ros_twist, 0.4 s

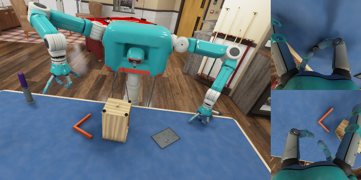R 444 -321 269, 0 0 -100, 42 91 0, 17, tips 0 -15 111, 96 0 109, 0 15 111, -96 0 109. L 256 498 2, 0 0 -100, 92 40 0, 22, tips 0 18 111, 96 0 108, 0 -18 112, -96 0 108. Base. Camera 1038 39 695, -83 -1 -55, -9 99 11

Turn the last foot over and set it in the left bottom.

right_twist: {linear: {x: 0.000, y: 0.000, z: 0.000}, angular: {x: 0.00, y: 0.00, z: 0.00}}
right_gripper: {position: 0.017}
right_thumb: {thumb_x: 0.000, thumb_y: 0.000, thumb_z: 0.000}
right_index: {index_x: 0.000, index_y: 0.000, index_z: 0.000}
right_middle: {middle_x: 0.000, middle_y: 0.000, middle_z: 0.000}
right_ring: {ring_x: 0.000, ring_y: 0.000, ring_z: 0.000}
left_twist: {linear: {x: 0.000, y: 0.000, z: 0.000}, angular: {x: 0.00, y: 0.00, z: 0.00}}
left_gripper: {position: 0.007}
left_thumb: {thumb_x: 0.000, thumb_y: -0.012, thumb_z: 0.001}
left_index: {index_x: 0.000, index_y: 0.000, index_z: 0.000}
left_middle: {middle_x: 0.000, middle_y: 0.013, middle_z: 0.001}
left_ring: {ring_x: 0.000, ring_y: 0.000, ring_z: 0.000}
cmd_vel: {linear: {x: 0.000, y: 0.000}, angular: {z: 0.000}}
